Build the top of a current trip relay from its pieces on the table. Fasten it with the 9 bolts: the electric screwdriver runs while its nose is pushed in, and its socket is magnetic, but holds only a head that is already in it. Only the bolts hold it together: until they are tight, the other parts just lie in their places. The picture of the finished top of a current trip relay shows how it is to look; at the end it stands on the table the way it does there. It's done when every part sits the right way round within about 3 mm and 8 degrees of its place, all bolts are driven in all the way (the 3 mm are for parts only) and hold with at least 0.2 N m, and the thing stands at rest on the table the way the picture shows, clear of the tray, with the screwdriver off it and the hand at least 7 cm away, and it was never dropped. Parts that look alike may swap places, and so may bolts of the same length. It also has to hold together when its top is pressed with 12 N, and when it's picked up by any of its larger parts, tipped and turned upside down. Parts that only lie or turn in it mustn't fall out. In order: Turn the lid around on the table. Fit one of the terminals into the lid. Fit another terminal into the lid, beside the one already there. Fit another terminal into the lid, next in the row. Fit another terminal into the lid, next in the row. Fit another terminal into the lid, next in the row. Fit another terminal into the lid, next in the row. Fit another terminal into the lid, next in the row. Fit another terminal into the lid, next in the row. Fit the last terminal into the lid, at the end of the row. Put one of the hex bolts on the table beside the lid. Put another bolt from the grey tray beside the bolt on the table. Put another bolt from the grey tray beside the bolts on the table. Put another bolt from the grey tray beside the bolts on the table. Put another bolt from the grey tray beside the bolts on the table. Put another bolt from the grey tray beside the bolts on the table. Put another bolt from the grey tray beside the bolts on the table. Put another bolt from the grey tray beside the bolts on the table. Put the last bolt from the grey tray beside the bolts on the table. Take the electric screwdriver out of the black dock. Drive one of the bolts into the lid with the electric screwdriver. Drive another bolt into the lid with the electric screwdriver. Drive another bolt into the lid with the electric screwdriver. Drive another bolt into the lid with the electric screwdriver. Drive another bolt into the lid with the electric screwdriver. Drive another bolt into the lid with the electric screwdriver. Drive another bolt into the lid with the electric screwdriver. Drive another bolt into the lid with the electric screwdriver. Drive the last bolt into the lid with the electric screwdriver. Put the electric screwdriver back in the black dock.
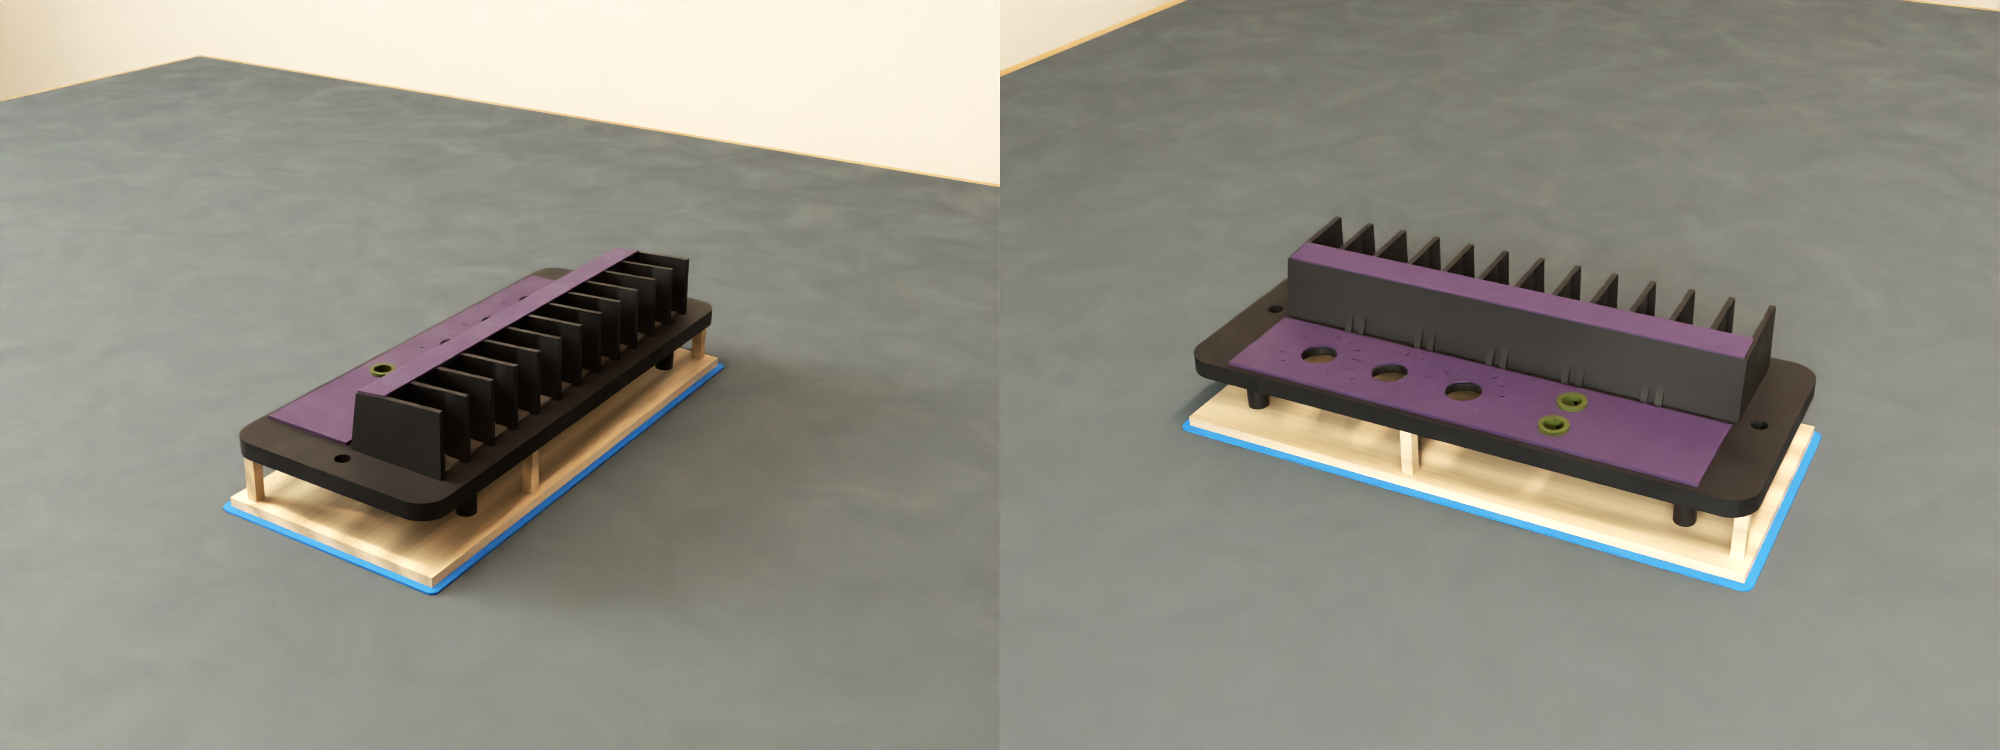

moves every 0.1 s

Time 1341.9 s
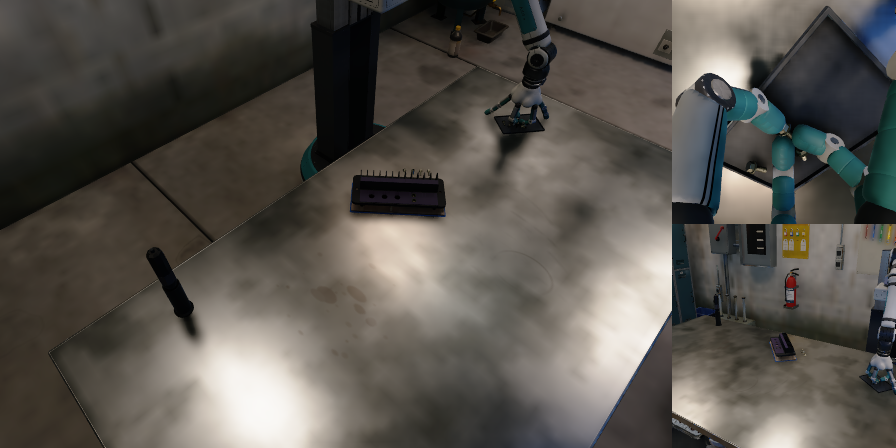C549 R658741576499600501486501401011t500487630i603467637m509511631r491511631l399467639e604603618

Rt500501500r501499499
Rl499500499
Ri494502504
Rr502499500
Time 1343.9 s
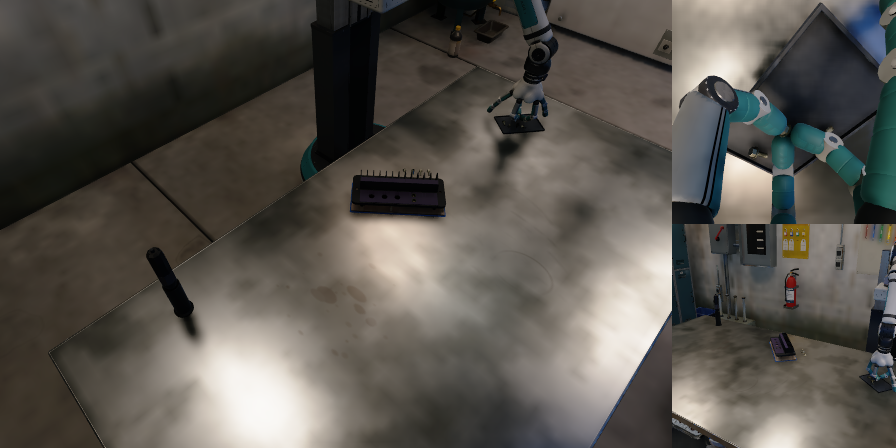C549 R658737576500600500486500401008t500489631i595469642m508510632r492510632l405469642e603599618

hold
R495499498t500501500
R488498494m497499498
R477498488r503499499
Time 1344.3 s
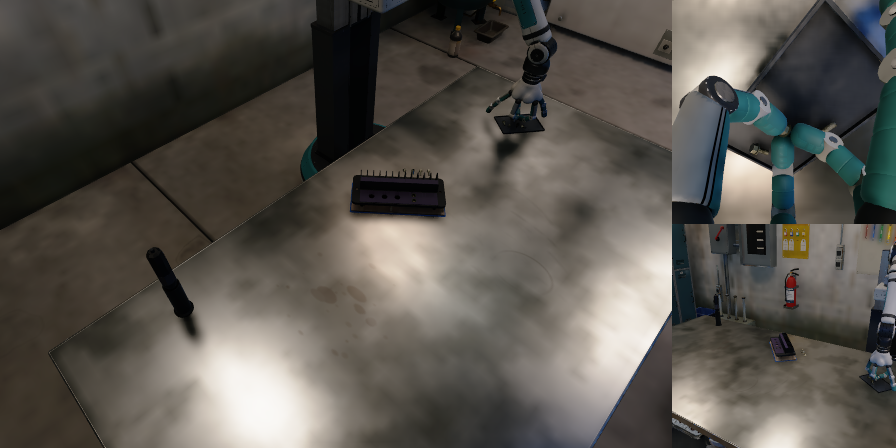C549 R656737575500600500486500401008t500489631i595469642m508510632r492509631l405469642e602598618

R467499482
R459498479500499500500
R454497479
R452497478501499500500m496499498
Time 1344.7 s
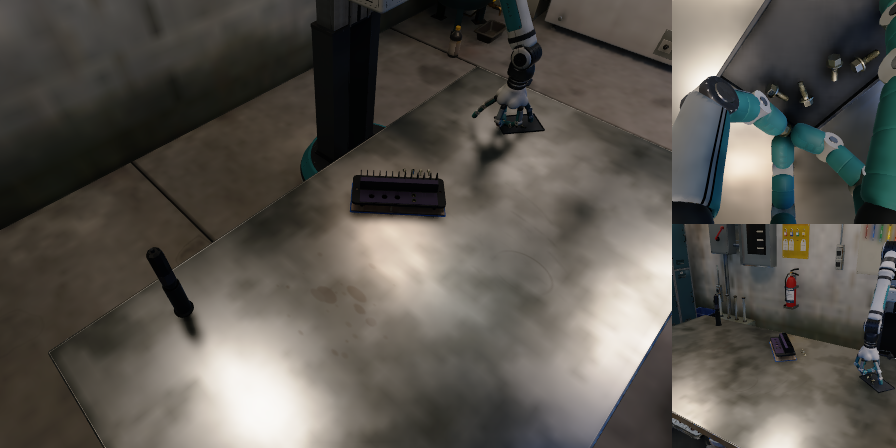C549 R640736566500600500487500401008t500489631i595469642m508510632r492509632l405469642e595594612

R452496476
R452497475
R452498475500499500500
R451499475
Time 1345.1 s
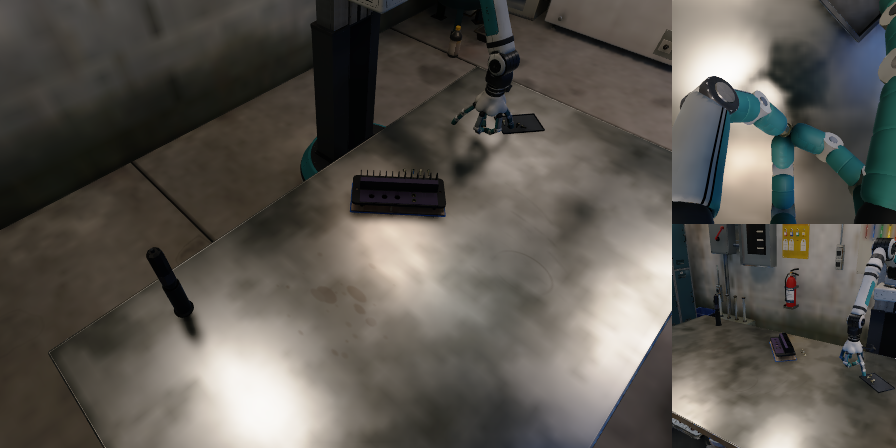C549 R623735557500600501487501401008t500489631i595469642m508510632r492509632l405469642e584591604

R450499475500499501500
R450498477
R451498478500499500500
R452498478
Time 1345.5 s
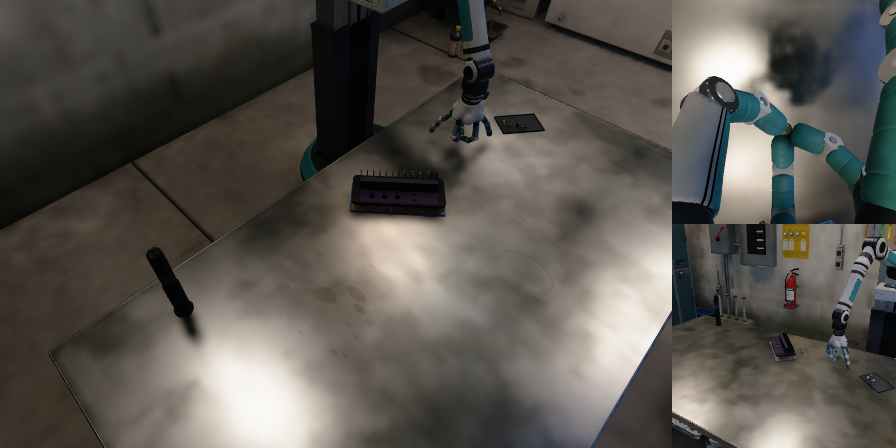C549 R600735545500600502489502401008t500489631i595469642m508510632r492509632l405469642e572590598

R453498476
R454499476501499501500
R453500476
R452500476
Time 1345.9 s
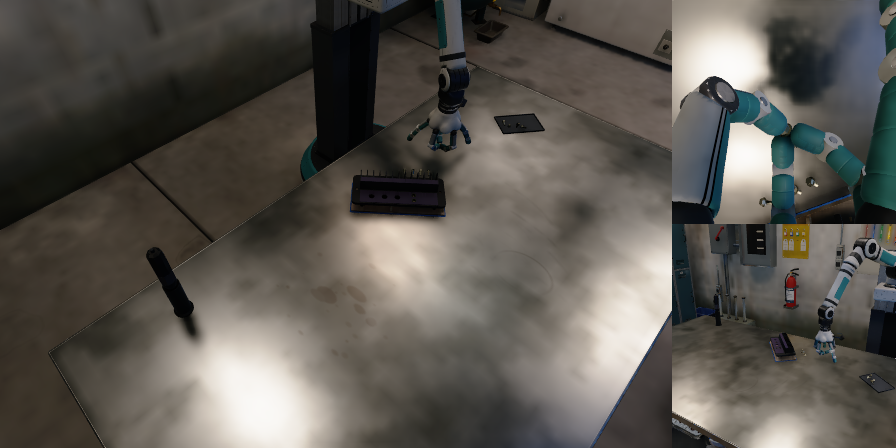C549 R580735534500600503490503400008t500489631i595469642m508510632r492509632l405469642e561592592

R452498475500499500500r504500499
R453497475
R454496476
R457498478500499500500
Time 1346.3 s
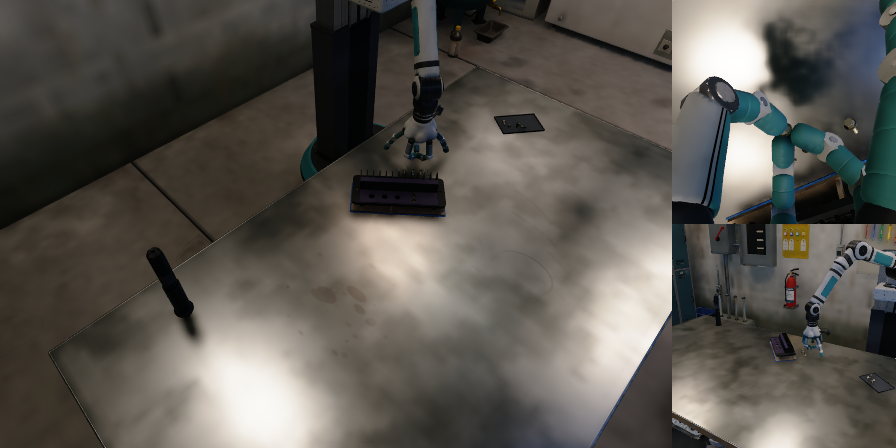C549 R560734522500600503491503400008t500489631i595469642m508510632r492509632l405469642e549596588

R461501480
R470505483r504500498
R480507485m495498497
R490508490
